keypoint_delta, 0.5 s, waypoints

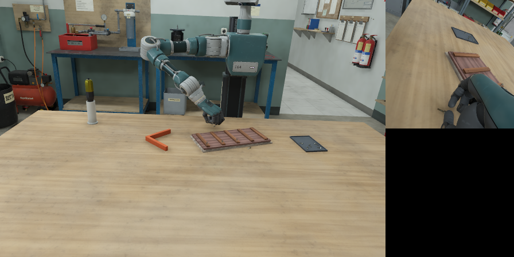R 124 515 1291, 12 99 12, 91 -6 -42, 0, tips 18 36 106, 18 58 108, 7 43 74, -10 41 66, -21 39 59. Base. Camera 527, 2 38 92, 100 -4 0

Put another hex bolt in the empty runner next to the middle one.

R504508508499500499499500500t500500500i500499500m500500499r500500499l500500500
